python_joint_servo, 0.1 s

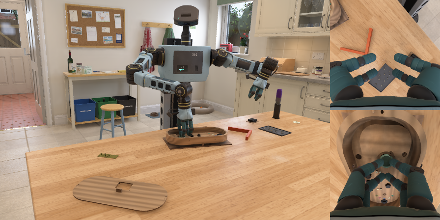R joints 70 35 -84 80 78 -79 -135, 530 -153 803, 0 9 -100, -100 -1 0, 11, tips 18 -10 131, 19 17 131, -19 6 130, -19 -6 130. L joints 41 68 -35 108 97 -102 5, 400 291 931, -17 -30 -94, -87 50 0, 31, tips 19 23 109, 19 -23 109, -19 -23 109, -19 23 109. Torso joints 664. Base. Camera 1655 -577 1228, -93 26 -25, 27 96 2
right.servo_j([1.222, 0.602, -1.461, 1.398, 1.364, -1.372, -2.362])
right.gripper.move(0.011)
right.move_thumb(0.018, -0.010, 0.131)
right.move_index(0.019, 0.017, 0.131)
right.move_middle(-0.019, 0.006, 0.130)
right.move_ring(-0.019, -0.006, 0.130)
left.servo_j([0.718, 1.187, -0.612, 1.892, 1.698, -1.773, 0.088])
left.gripper.move(0.031)
left.move_thumb(0.019, 0.023, 0.109)
left.move_index(0.019, -0.023, 0.109)
left.move_middle(-0.019, -0.023, 0.109)
left.move_ring(-0.019, 0.023, 0.109)
torso.move(0.664)
base.move(0.000, 0.000, 0.000)

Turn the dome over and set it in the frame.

right.servo_j([1.219, 0.598, -1.462, 1.388, 1.361, -1.368, -2.367])
right.gripper.move(0.000)
right.move_thumb(0.019, -0.006, 0.129)
right.move_index(0.019, 0.011, 0.129)
right.move_middle(-0.019, 0.002, 0.128)
right.move_ring(-0.019, -0.002, 0.128)
left.move_ring(-0.019, 0.024, 0.109)
